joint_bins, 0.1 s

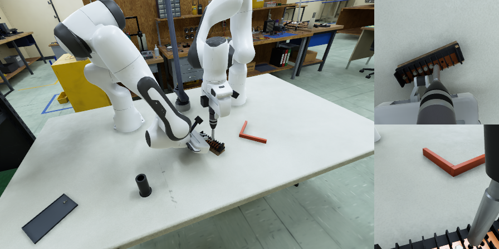R joints -9 37 37 137 97 45 8, 395 -9 812, -13 92 -37, 99 14 1, 0. L joints -76 -5 119 137 7 40 -52, 424 22 961, 0 -1 -100, 100 0 0, 35. Camera 993 -254 1360, -78 21 -59, 31 95 -7

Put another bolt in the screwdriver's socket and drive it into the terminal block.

128 128 128 128 128 128 128 0 128 127 128 128 129 127 127 1
